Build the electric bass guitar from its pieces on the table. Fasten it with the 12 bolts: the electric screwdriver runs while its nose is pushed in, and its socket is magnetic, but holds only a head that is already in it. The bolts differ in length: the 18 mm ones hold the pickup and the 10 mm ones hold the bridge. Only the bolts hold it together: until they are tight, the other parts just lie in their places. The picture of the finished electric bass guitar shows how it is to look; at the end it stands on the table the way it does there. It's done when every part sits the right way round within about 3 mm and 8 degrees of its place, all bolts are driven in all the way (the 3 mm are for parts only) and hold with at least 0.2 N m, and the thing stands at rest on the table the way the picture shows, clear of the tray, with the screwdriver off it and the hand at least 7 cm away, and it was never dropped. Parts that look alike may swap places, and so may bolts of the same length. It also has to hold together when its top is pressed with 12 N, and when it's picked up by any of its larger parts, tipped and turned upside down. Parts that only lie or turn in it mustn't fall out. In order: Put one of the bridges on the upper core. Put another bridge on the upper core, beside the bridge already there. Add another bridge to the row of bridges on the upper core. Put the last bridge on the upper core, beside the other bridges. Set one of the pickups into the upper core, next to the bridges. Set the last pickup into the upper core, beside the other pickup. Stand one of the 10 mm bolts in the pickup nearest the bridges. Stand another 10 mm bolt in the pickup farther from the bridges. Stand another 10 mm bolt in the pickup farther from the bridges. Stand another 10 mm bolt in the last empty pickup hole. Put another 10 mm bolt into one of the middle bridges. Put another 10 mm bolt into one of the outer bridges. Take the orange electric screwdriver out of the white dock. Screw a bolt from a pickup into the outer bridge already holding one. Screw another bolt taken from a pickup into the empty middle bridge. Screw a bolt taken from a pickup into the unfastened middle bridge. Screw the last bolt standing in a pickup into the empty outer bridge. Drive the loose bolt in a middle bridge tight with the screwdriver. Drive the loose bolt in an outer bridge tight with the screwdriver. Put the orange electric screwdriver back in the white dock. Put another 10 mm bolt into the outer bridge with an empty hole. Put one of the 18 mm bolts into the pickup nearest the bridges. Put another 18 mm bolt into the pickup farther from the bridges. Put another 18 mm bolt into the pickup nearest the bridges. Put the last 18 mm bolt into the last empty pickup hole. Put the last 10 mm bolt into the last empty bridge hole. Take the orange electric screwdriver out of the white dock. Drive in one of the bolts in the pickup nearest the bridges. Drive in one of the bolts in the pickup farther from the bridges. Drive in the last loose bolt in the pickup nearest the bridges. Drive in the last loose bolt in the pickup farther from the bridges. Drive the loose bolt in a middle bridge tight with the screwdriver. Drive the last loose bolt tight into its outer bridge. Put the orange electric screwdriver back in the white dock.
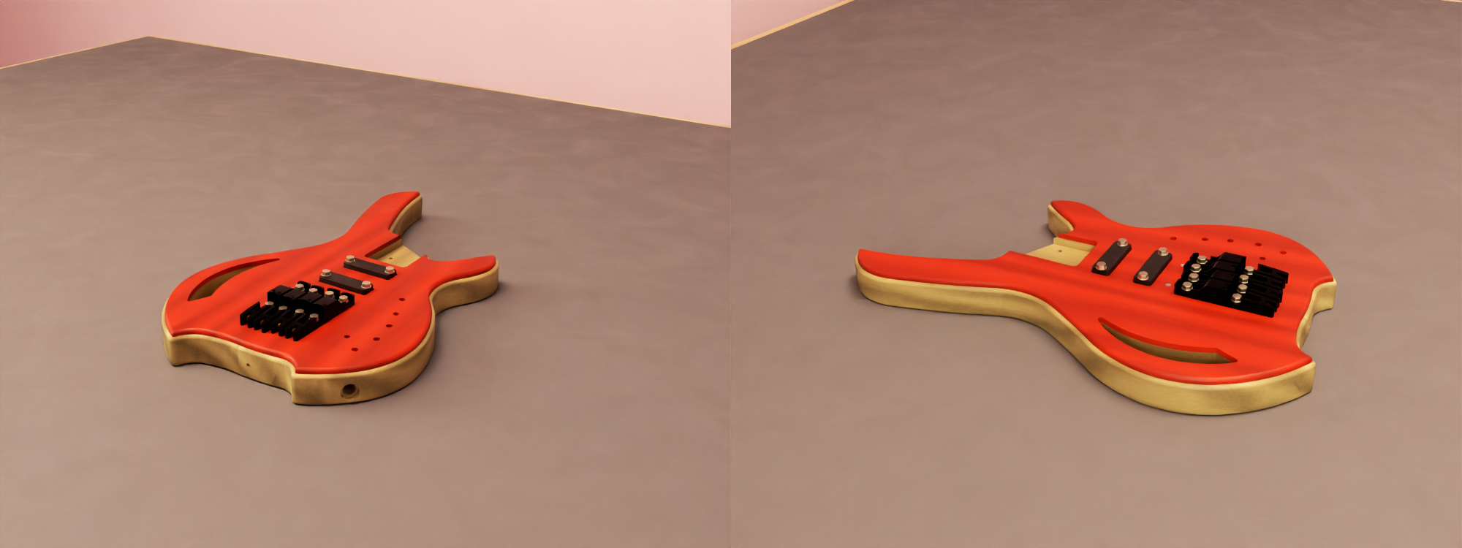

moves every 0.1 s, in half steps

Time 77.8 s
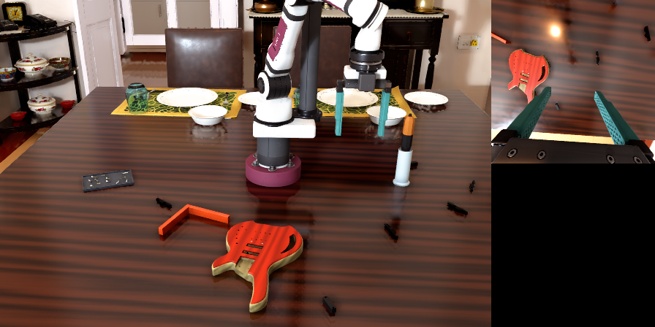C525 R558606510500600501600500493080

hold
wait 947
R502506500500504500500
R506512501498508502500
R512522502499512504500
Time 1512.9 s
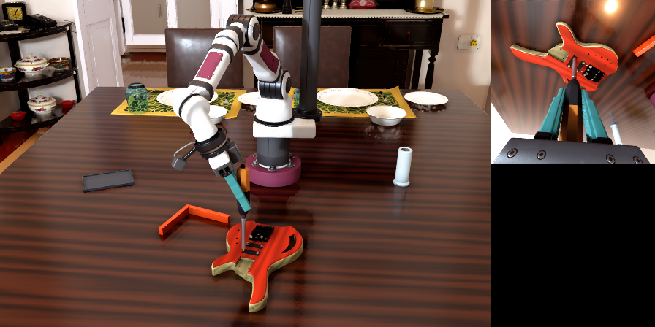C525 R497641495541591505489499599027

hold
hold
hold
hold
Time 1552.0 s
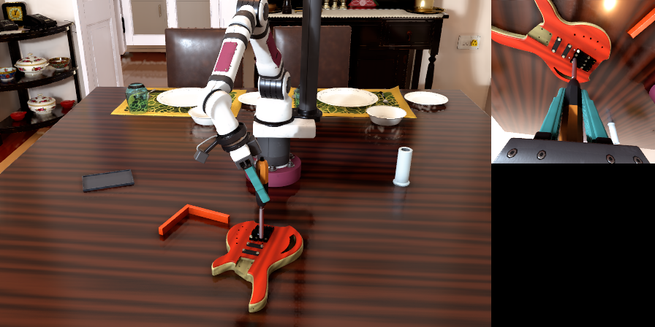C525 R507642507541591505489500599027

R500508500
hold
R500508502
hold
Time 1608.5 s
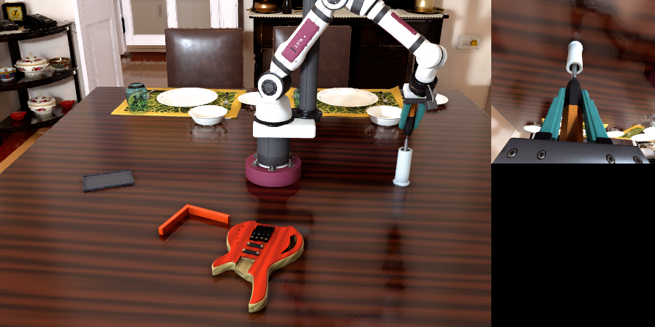C525 R611635594501590543400499504027

R500538500
R500536500
R500534500
R500530500
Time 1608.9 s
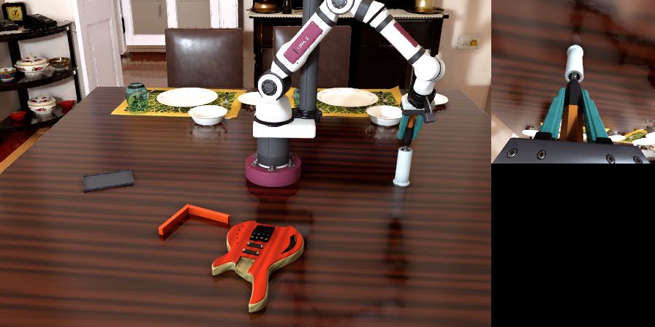C525 R611642595501590543400499504027

R500524500
R500520500
R500516500
R500512498
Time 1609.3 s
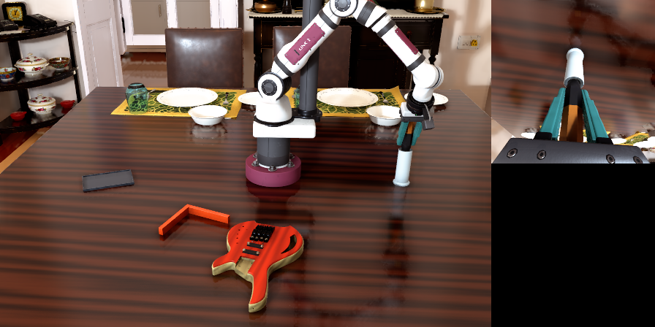C525 R611647595501591542400499504027

R500508498
R500504500
hold
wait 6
R500500500500500500519
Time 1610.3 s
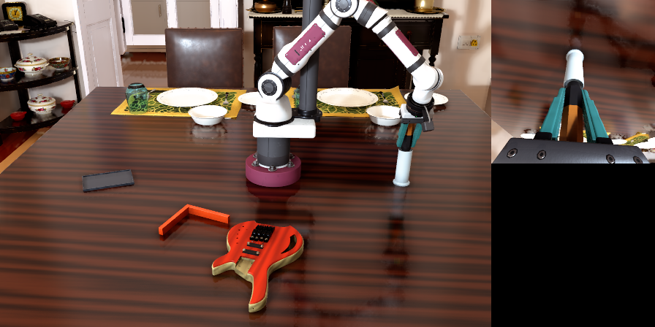C525 R611648594501591542400499504027

hold
hold
hold
hold
R500492500
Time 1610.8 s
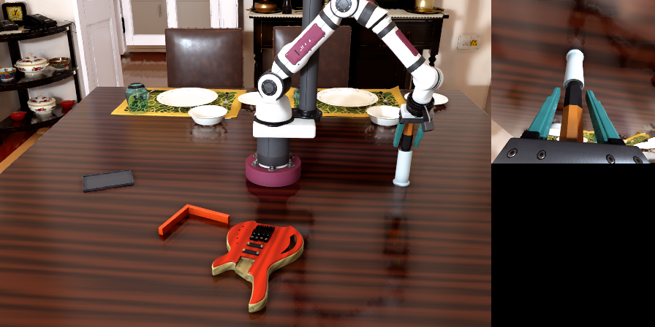C525 R611648594501591542400499504046

R500480500
R500464500
R500452500
R500438500
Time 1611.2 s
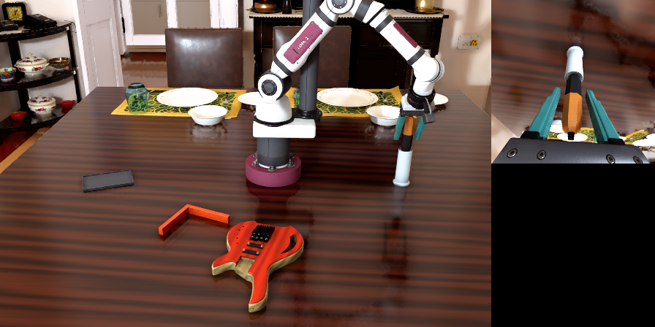C525 R611641594501591542400499504046

R500430500
R500432500
R500440502
R500450502
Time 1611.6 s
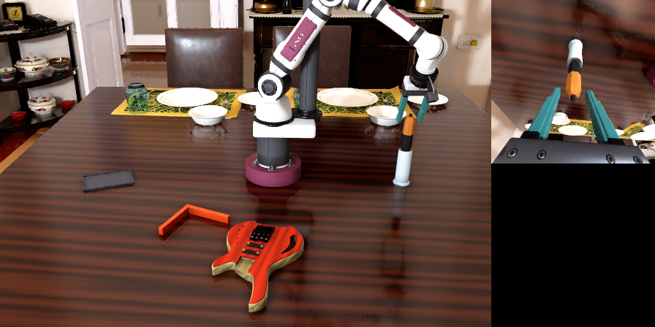C525 R611627594501591542400499504046

R500460502
R500472500
R500480500
hold
